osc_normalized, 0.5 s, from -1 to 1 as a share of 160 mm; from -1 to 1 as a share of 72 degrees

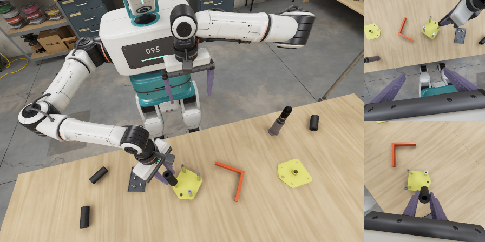R 506 -50 153, 13 15 -98, 72 -70 -1, 33. L 289 96 326, 0 0 -100, 0 -100 0, 128. Base. Camera 712 32 799, -56 2 -83, 19 98 -11

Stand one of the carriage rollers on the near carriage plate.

[0.030, 0.015, -0.021, -0.053, 0.050, -0.001, 1.00, 0.000, 0.000, 0.000, 0.000, 0.000, 0.000, -1.00, 0.000, 0.000, 0.000]
